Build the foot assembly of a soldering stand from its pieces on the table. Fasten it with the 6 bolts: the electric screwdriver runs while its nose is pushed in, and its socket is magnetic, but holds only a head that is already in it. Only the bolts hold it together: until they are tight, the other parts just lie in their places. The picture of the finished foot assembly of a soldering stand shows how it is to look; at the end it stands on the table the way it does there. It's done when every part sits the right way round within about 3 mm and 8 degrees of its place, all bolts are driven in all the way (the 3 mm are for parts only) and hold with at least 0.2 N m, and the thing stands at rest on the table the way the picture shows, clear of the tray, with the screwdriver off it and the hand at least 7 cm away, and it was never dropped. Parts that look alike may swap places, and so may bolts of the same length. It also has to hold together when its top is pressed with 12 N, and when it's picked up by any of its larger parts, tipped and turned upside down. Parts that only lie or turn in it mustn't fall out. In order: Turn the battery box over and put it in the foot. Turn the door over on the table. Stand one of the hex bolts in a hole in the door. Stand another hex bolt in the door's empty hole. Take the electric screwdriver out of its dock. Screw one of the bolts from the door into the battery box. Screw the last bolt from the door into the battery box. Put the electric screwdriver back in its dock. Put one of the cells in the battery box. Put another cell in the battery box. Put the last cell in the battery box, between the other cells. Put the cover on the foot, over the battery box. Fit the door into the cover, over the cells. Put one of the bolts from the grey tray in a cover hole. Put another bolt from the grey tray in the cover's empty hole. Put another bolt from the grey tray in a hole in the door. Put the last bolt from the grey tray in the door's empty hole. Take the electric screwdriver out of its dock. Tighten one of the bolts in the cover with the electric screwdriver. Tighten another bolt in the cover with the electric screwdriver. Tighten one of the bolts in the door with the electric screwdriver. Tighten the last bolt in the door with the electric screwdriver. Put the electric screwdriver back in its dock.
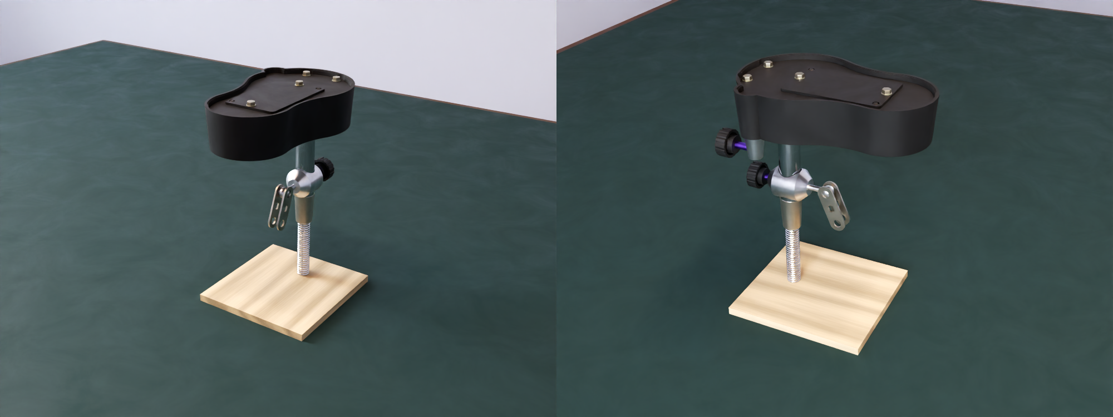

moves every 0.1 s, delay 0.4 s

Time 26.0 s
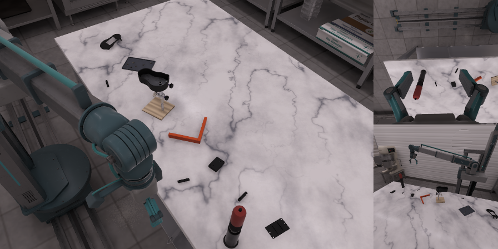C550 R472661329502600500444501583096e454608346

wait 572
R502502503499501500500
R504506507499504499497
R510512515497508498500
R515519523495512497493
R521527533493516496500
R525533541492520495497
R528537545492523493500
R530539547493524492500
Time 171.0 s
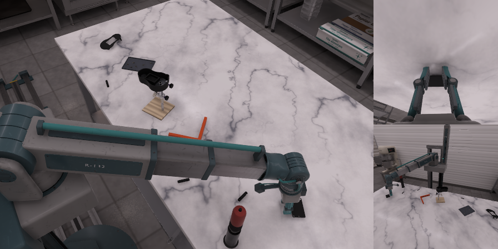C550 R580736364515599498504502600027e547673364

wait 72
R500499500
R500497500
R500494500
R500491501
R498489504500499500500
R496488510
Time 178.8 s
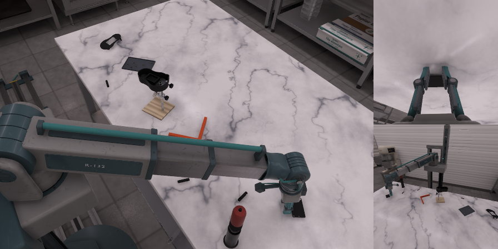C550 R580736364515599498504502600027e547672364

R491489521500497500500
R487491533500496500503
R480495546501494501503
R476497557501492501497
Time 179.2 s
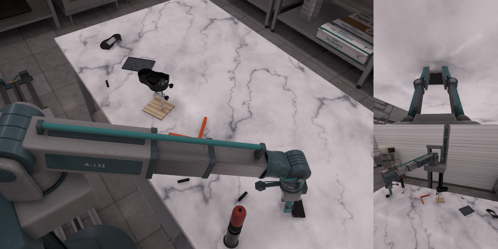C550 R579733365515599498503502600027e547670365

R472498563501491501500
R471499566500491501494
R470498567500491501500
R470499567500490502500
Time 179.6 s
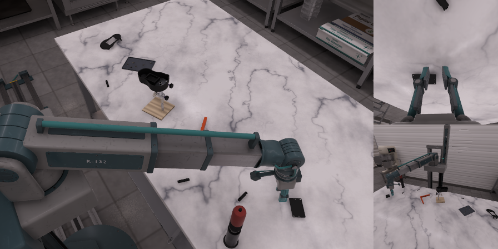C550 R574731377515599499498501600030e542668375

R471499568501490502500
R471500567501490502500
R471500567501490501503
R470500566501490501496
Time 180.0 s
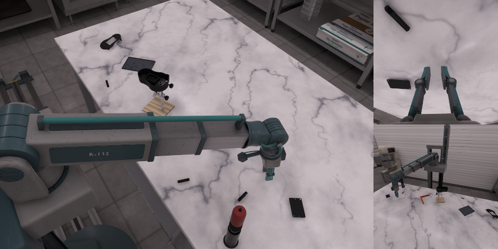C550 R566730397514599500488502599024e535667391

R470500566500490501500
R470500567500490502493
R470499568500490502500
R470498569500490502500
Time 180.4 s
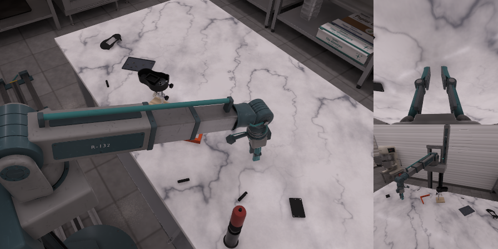C550 R557730418512599502478501597026e528667408

R469498569501490501500
R469499568501490501500
R469499568500490501500
R469498567500490501496
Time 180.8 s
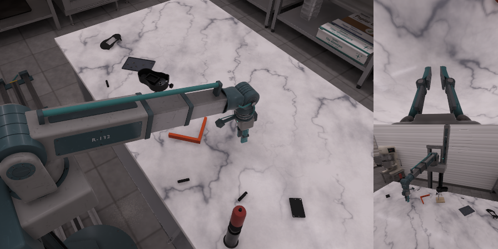C550 R548730438510599502467501595019e521667425

R470498567500491502500
R470498567500491502496
R471499568500491502500
R471500568500491501500
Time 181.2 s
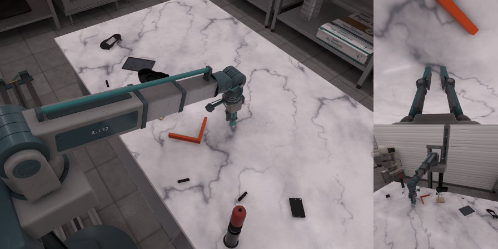C550 R539730459509600503458501591019e514666443

R471500568500492501500
R471500568500492501500
R470499568500492501500
R470500568500492501497
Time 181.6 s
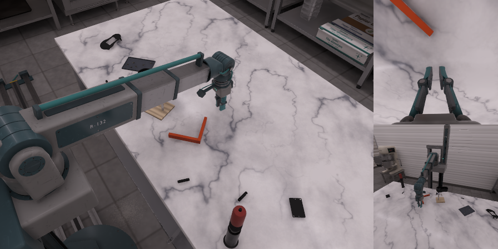C550 R530729480507600504449500586015e508666461

R470500567500492501500
R469500565499493501496
R464499561499493501500
R457499555499493502500
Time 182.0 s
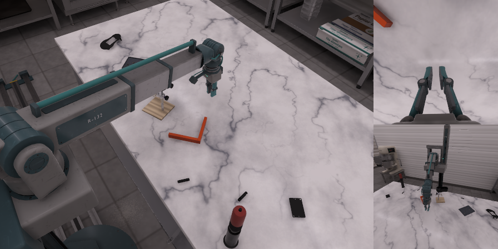C550 R521729501506600504442500582014e502666480

R448499548500493502500
R441499541500492501500
R437500535500492501500
R434500532499492501500
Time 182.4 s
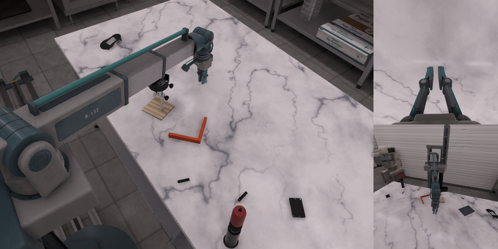C550 R511729520505600503436501577010e494666498

R434499530499492501500
R433498529499492501500
R432498528499491501500
R432498527499491501500
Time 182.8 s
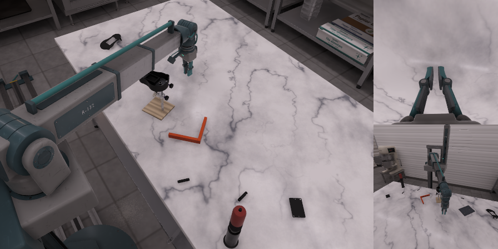C550 R492729532504600503430500571010e479666509

R431499527499491501500
R431499527500492501500
R432500526500492501500
R437501523500493501500
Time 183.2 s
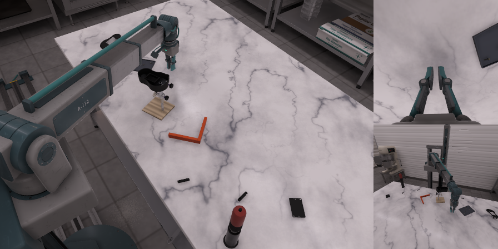C550 R469729542503600502423501564010e462666518

R447504520499494501500
R459506515499495501500
R473508511
R484507506
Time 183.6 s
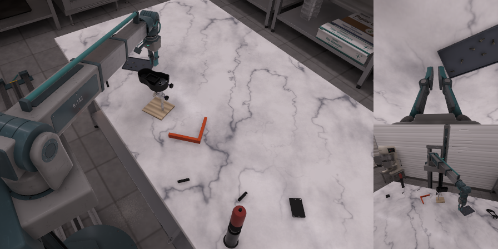C550 R451728549502600502419501558010e444666525

R492505503
hold
hold
R500501500
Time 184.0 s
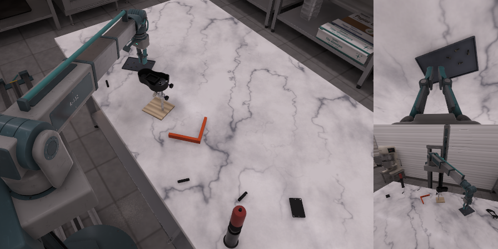C550 R441730553501600501416501554010e435668529

hold
hold
hold
hold
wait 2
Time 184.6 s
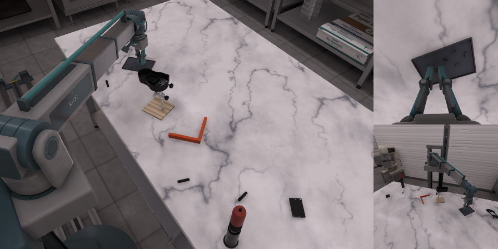C550 R440731553501600501416501554010e434668530

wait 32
R500501500
R499504501
R499508501500501500500
R499511501
R499511501500502500500
R499509501
hold
R499503501
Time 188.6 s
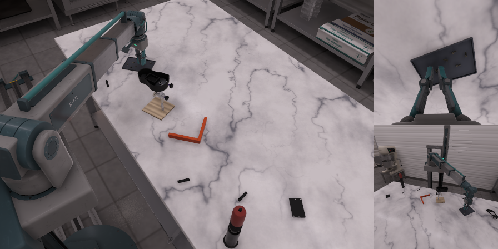C550 R440733553501600501416501555010e434670530

hold
hold
R500500500
hold
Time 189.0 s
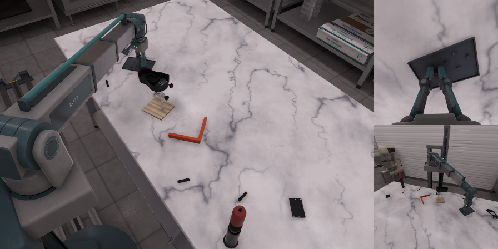C550 R440735554501600501417501556010e434672530

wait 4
R500502500
R500504500
R500507500
R500507500
hold
R500503500
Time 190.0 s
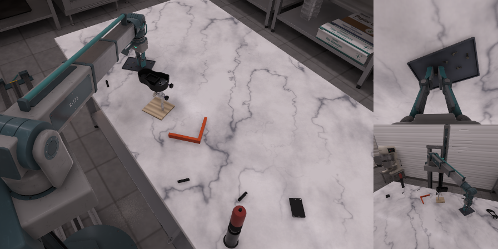C550 R440736554501600501417501556010e434672530

R500500500
hold
hold
hold
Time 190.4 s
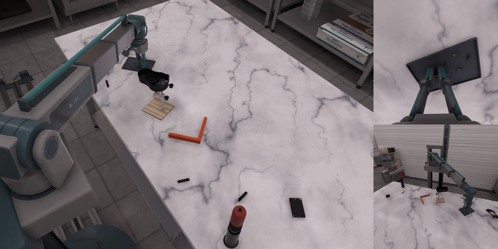C550 R440737554501600501417501556010e434674530

hold
hold
R500500500500500500495
R500500500500500500490
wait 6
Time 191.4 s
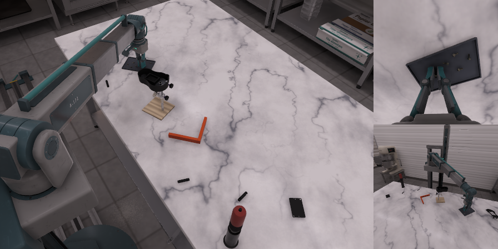C550 R440737554501600501417501556006e434674530

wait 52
R500498500
R500496500
R500493500
R501490499
R502488499
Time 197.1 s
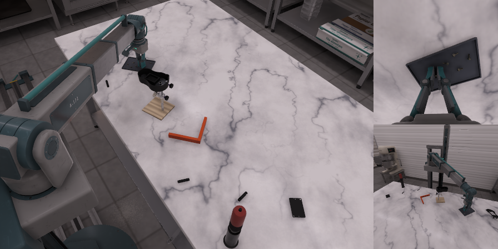C550 R440737554501600501417501556006e434674530

R508487496500499499500
R517488493499499498500
R530489488498498496500
R543492482497497494500
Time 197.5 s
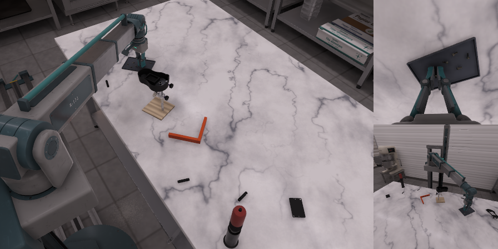C550 R440735554501600501417501556006e434671530

R554494477496496492500
R562495473496496492500
R567495471495496491500
R569494471494496491500
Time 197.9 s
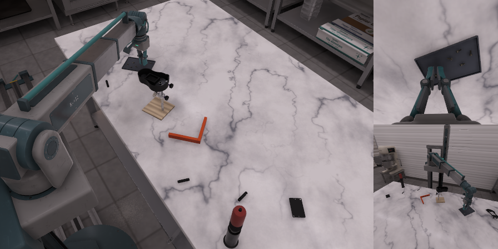C550 R445731551503600500416503555006e439668528

R569495472493496492500
R569496472493496492500
R568498471492496493500
R567498470492496493500
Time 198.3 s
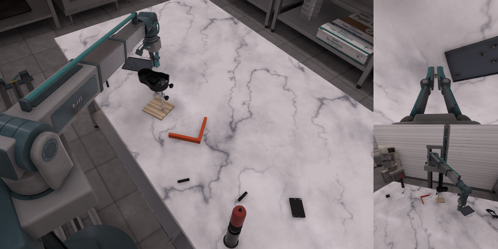C550 R466729542513599495415514550006e451667522

R567497469491496493500
R567497470491496493500
R565497468490496494500
R561497463489496495500
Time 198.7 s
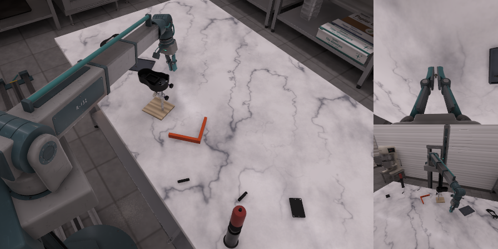C550 R485728534520597489414523546006e466667518

R554497456489495495500
R546497448488495496500
R540498441488495496500
R535500438488496497500
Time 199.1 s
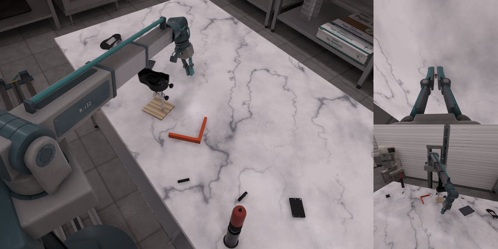C550 R507727523527594480414533539006e480668514

R533501435487496497500
R531500433487496498500
R531500432487497498500
R531501431486497499500
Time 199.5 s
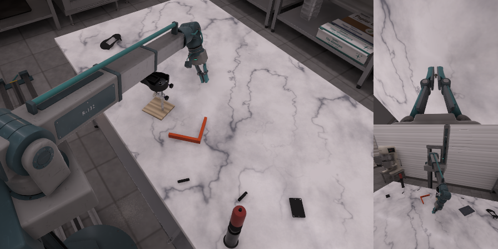C550 R519727509532590471414540531006e489670504

R531503432486498500500
R530504432486499501500
R529503433486499501500
R529502433486500502500
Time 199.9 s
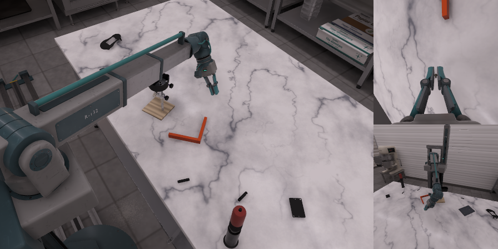C550 R529727489535585461413545522006e496672491

R530501432485500503500
R530502432485500504500
R530501432485501504500
R529500432486501505500
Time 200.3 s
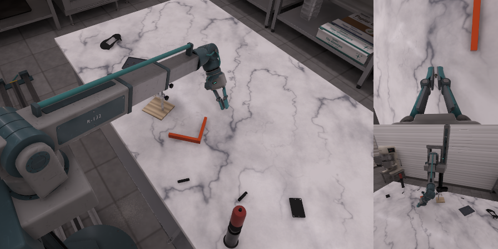C550 R538728468535579450413547513006e504676478

R530499432486502505500
R530500432485502506500
R531500432485502507500
R532501433486503508500
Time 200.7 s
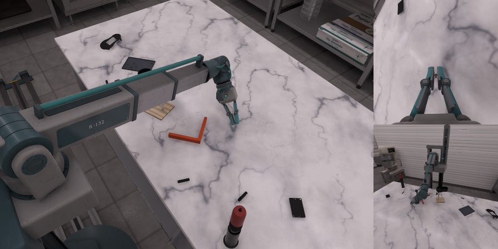C550 R547728447532572438411545506006e513680465

R532500433486503509500
R531500433487504509500
R530501433487504510500
R529501433487504510500
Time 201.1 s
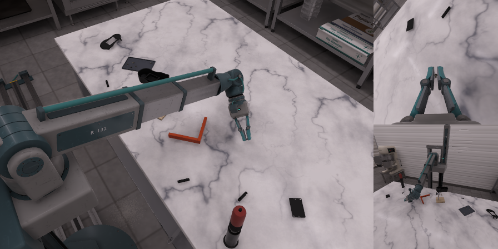C550 R557728426526563427408539502006e525685452

R529501433487504511500
R528500432487505512500
R528500432488505512500
R528501432488505513500
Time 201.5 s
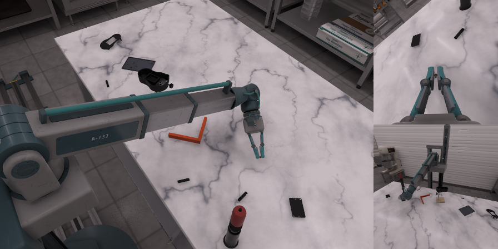C550 R567728402515554417404529501006e538689439

R527502433489505513500
R526503436490505513500
R524504442491505512500
R521505451493505511500
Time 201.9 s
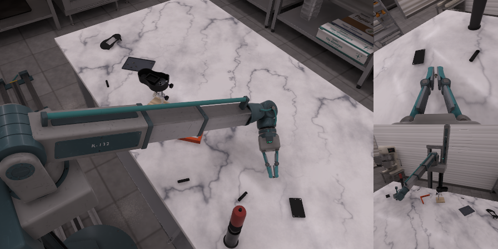C550 R574728384506545411402518502006e551695425

R516506463494504508500
R510507476
R506507488498501503500
R502505494
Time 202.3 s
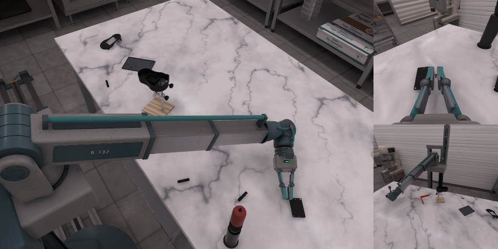C550 R583730363495535406400504507006e564701411

R501504498
hold
hold
hold
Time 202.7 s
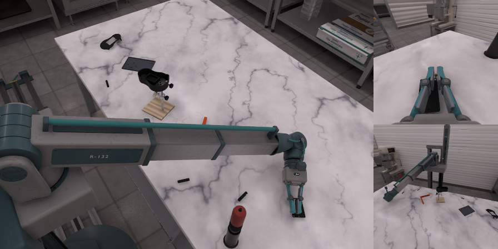C550 R585731357491532406400499509006e568704406

hold
hold
hold
hold
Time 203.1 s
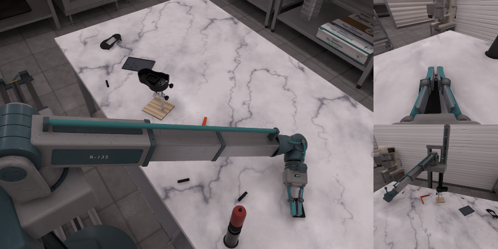C550 R585732357491532406400499509006e569705406

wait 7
R500500501499500499500
R500500501499500498500
hold
hold
hold
hold
hold
hold
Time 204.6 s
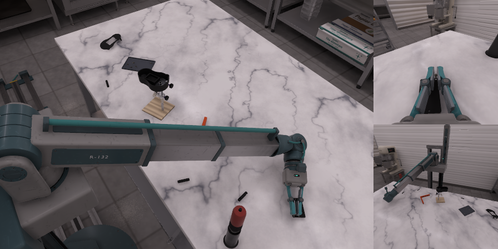C550 R585732357491531405400501509006e568705406

hold
R500501500
R500503500
R500506500
R500508500
R500508500
R500506500
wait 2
